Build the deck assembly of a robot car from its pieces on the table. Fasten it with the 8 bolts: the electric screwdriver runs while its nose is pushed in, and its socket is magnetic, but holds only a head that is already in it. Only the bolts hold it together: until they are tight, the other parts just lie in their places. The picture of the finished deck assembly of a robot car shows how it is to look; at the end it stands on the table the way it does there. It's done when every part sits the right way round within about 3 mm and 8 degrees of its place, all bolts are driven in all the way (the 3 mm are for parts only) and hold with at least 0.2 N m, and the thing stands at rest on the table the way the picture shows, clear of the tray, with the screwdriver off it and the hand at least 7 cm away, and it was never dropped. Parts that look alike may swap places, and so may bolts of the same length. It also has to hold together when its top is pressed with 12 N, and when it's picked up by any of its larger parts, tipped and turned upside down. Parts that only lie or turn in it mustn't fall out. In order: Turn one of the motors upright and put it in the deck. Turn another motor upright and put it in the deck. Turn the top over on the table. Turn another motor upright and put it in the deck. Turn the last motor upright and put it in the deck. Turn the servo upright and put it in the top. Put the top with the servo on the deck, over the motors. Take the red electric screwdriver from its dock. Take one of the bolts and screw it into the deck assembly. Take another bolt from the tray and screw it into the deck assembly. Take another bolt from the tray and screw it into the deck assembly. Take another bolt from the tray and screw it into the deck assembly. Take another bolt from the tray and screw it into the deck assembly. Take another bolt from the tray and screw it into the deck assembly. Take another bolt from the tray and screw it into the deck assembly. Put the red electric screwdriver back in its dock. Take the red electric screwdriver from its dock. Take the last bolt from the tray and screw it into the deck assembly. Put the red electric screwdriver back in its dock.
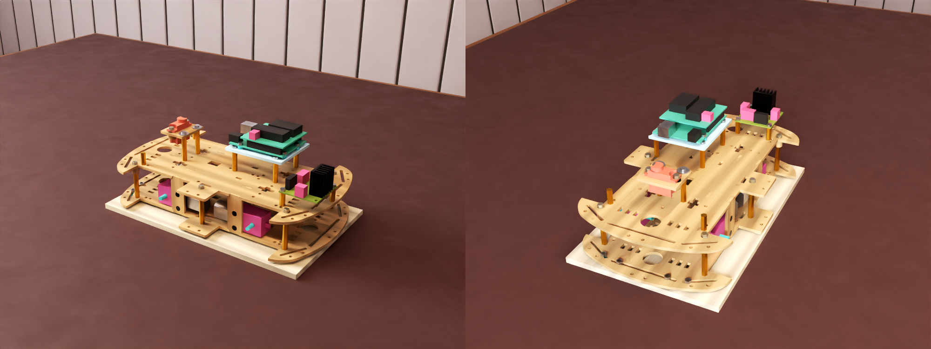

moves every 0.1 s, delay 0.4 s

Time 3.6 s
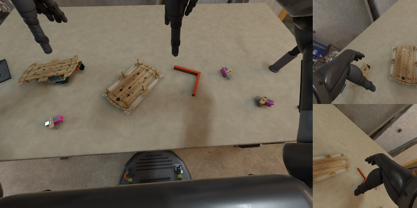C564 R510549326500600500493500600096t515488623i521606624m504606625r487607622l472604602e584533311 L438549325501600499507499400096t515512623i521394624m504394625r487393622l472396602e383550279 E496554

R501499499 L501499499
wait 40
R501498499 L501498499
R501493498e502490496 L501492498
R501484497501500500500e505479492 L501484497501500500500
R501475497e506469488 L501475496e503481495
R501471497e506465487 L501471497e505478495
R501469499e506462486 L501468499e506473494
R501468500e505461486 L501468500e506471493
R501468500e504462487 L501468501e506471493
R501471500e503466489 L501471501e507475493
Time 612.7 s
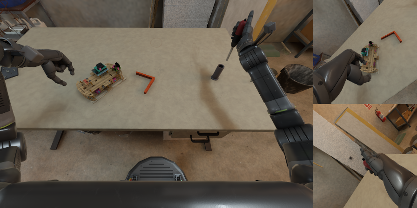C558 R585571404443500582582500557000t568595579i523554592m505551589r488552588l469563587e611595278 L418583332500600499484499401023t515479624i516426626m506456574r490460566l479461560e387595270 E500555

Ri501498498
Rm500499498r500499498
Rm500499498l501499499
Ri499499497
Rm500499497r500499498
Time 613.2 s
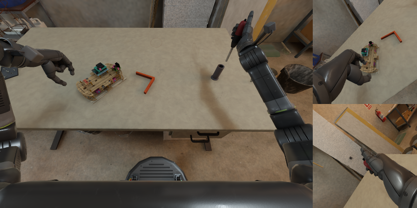C558 R585571404443500582582500557000t567595579i521554591m505550588r488551587l469562587e611595278 L418583332500600499484499401023t515479624i516426626m506456574r490460566l479461560e387595270 E500555

Ri499499497
hold
Rm500499497r500499498
Ri500499497
hold
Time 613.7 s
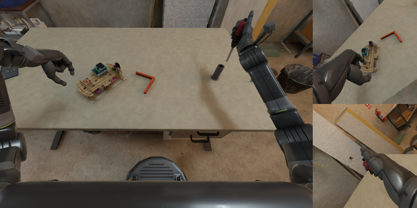C558 R585571404443500582582500557000t567595579i523552591m505548587r488549586l470562586e611595278 L418583332500600499484499401023t515479624i516426626m506456574r490460566l479461560e387595270 E500555

Ri500499497m500499497r500499498l500499499
Ri500499497
hold
Ri500499497m500499497r500499498
hold
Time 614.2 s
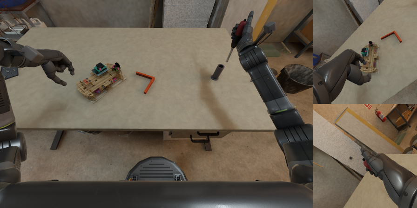C558 R585571404443500582582500557000t567595579i522551590m505547586r488548585l470562586e611595278 L418583332500600499484499401023t515479624i516426626m506456574r490460566l479461560e387595270 E500555

Ri500499497l500499499
Ri500499497m500499497r500499498
hold
Ri500499497
Rm500499497r500499498l500499499
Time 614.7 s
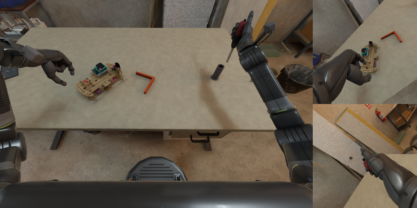C558 R585571404443500582582500557000t567595579i522550589m505546585r488546584l470561585e611595278 L418583332500600499484499401023t515479624i516426626m506456574r490460566l479461560e387595270 E500555

Ri500499497
hold
Ri500499497m500499497r500499498
Rl500499499
Ri500499497
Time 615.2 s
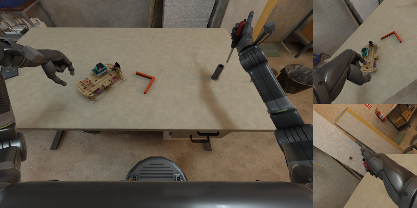C558 R585571404443500582582500557000t567595579i522549589m505545584r488545582l470560584e611595278 L418583332500600499484499401023t515479624i516426626m506456574r490460566l479461560e387595270 E500555

Ri500499497r500499498
Rm500499497
Ri500499497
Rl500499499
Ri500499497r500499498
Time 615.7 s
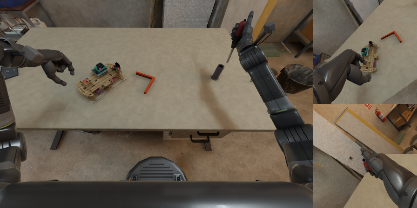C558 R585571404443500582582500557000t567595579i522548588m505543584r489544582l470559583e611595278 L418583332500600499484499401023t515479624i516426626m506456574r490460566l479461560e387595270 E500555

hold
Ri500499497
Rm500499497
hold
Ri500499497l500499499
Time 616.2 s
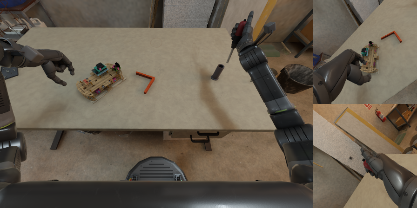C558 R585571404443500582582500557000t567595579i521547588m505543583r489542581l470558582e611595278 L418583332500600499484499401023t515479624i516426626m506456574r490460566l479461560e387595270 E500555

Rr500499498
hold
Ri500499497m500500497
hold
hold
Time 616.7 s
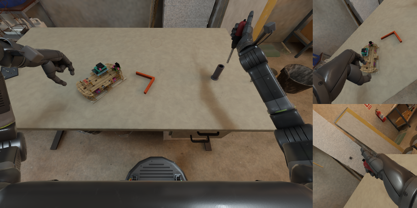C558 R585571404443500582582500557000t567595579i521546587m505542582r489542580l470557582e611595278 L418583332500600499484499401023t515479624i516426626m506456574r490460566l479461560e387595270 E500555

Ri500499497m500500497r500499498
hold
hold
Ri500499497m500500497
hold
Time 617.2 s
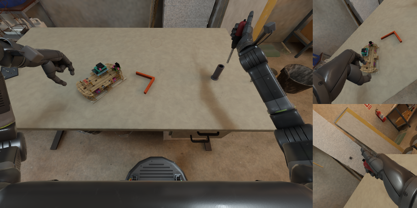C558 R585571404443500582582500557000t566596579i521545587m505541582r489541579l470557581e611595278 L418583332500600499484499401023t515479624i516426626m506456574r490460566l479461560e387595270 E500555

B501501500
Rm500500497l500499499 B503507500
Ri500499497 B507517500
B512528500
Rm500500497r500499498 B516537500
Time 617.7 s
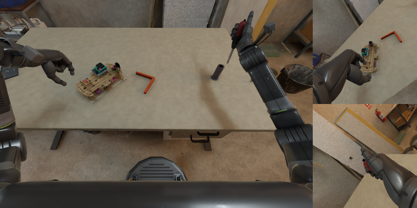C558 R585571404443500582582500557000t566596579i521545586m505541581r489540579l470557581e611595278 L418583332500600499484499401023t515479624i516426626m506456574r490460566l479461560e387595270 E500555

B519544500
Ri500499497 B522551499
Rm500500497 B525556499
B526558500
Ri500499496 B526560500
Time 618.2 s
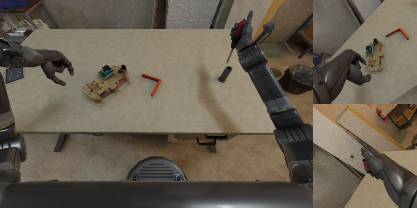C558 R584571404443500582582500557000t566596579i521544586m505540581r489540578l469556581e612595278 L417583332500600499484500401023t515479624i516426626m506456574r490460566l479461560e388595269 E500555

B526561500
Rr500500498 B526559500
Rm500500497 B525556500
R500498499 B522549499
B519543499
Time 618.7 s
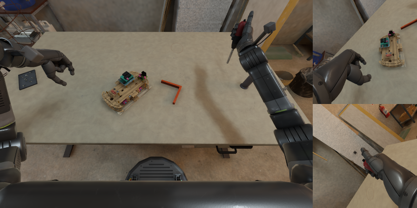C558 R585571404443500582582500557000t566596579i521544586m505540580r489539578l469556581e614595277 L418583332500600499484499401023t515479624i516426626m506456574r490460566l479461560e390595268 E500555

B515535500
B511527500
B507518500
B504508500
hold
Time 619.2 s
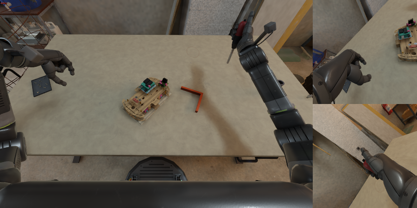C558 R585571404443500582582500557000t566596579i521543586m505539580r489539578l470556581e614595277 L418583332501600499484499401023t515479624i516426626m506456574r490460566l479461560e390595268 E500555

hold
hold
hold
hold
hold
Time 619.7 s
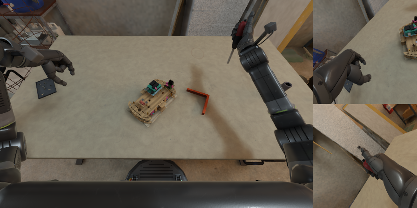C558 R585571404443500582582500557000t566596579i521543586m505539580r489539578l470556581e611595278 L418583332500600499484499401023t515479624i516426626m506456574r490460566l479461560e387595270 E500555

hold
hold
hold
hold
hold
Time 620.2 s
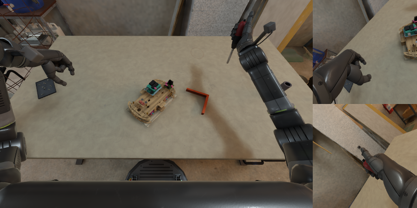C558 R585571404443500582582500557000t566596579i521543586m505539580r489539578l470556581e611595278 L418583332501600499484499401023t515479624i516426626m506456574r490460566l479461560e387595270 E500555

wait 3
Lt500502501i499498500
Lt500510502i499489501
Lt500521501i499477500
Lt500527498i500475498
Lt500522497i501481497
hold
hold
